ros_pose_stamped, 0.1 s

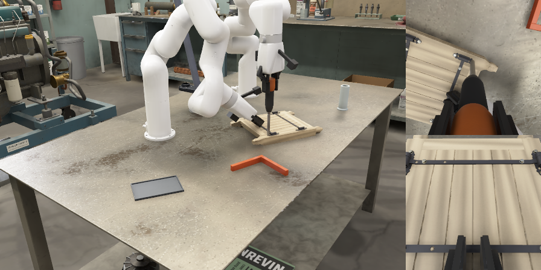R 374 -96 58, 39 65 -66, 86 -51 0, 14. L 457 -149 228, 3 -2 -100, -16 -99 1, 37. Camera 1088 -1303 596, -58 71 -39, 78 62 -3
right_pose: {position: {x: 0.3743, y: -0.0962, z: 0.0582}, orientation: {x: -0.792, y: -0.449, z: -0.359, w: 0.206}}
right_gripper: {position: 0.0140}
left_pose: {position: {x: 0.4567, y: -0.1487, z: 0.2284}, orientation: {x: 0.997, y: -0.079, z: 0.018, w: 0.008}}
left_gripper: {position: 0.0370}

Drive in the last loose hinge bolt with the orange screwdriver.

right_pose: {position: {x: 0.3734, y: -0.0968, z: 0.0533}, orientation: {x: -0.794, y: -0.450, z: -0.355, w: 0.203}}
right_gripper: {position: 0.0143}
left_pose: {position: {x: 0.4562, y: -0.1482, z: 0.2210}, orientation: {x: 0.997, y: -0.079, z: 0.018, w: 0.007}}
left_gripper: {position: 0.0000}
